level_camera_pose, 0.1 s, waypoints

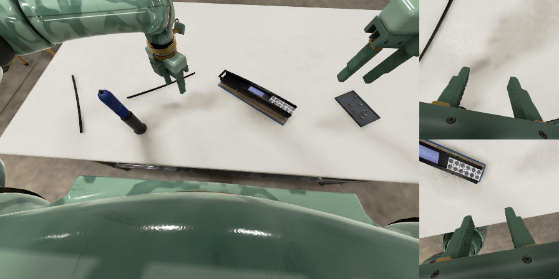R 315 227 234, 0 100 -1, 100 0 -7, 46. L -117 378 347, 0 100 0, 78 0 -62, 56. Base. Camera 484, 0 93 36, 100 0 0
R579557309500600499600500493046 L471594337500600500578500438056 B500500500

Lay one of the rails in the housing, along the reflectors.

R579557309498600500600502493046 L471594338501600499578499438056 B500501500
